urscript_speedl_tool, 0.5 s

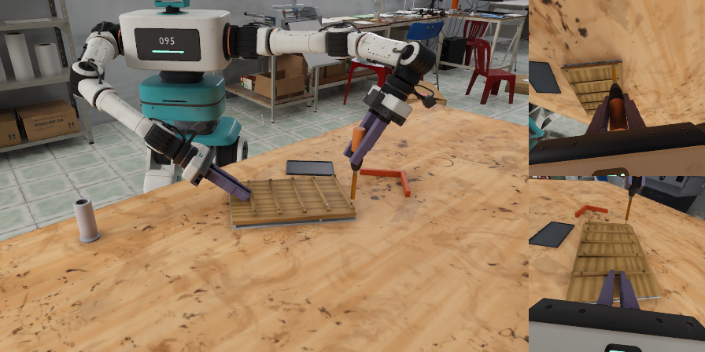R -53 540 956, 81 58 -7, -9 0 -100, 12. L 212 412 914, -49 87 -9, 19 0 -98, 30. Base. Camera 580, 0 45 89, 100 0 0

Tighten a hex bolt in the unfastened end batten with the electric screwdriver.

speedl(in_tool([0.000, 0.000, 0.000, 0.00, 0.00, 0.00]), a=5) # right
rq_move(231) # right
speedl(in_tool([0.003, 0.000, 0.010, 0.00, 0.00, 0.00]), a=5) # left
rq_move(255) # left
set_base([0.000, 0.000, 0.000])
